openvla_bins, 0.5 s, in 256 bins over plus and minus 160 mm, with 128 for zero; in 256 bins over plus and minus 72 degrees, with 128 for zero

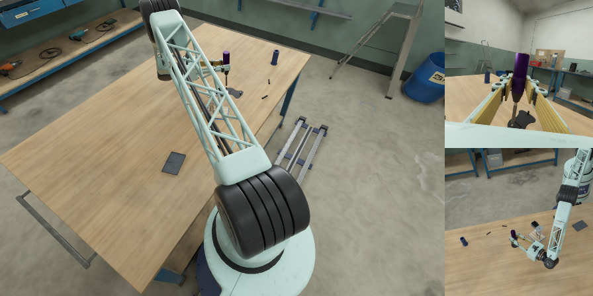R 18 -466 1136, 99 -12 7, 14 80 -58, 36. Base. Camera 825, 0 -58 -82

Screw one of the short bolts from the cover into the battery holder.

128 133 136 128 128 128 35 128 128 128
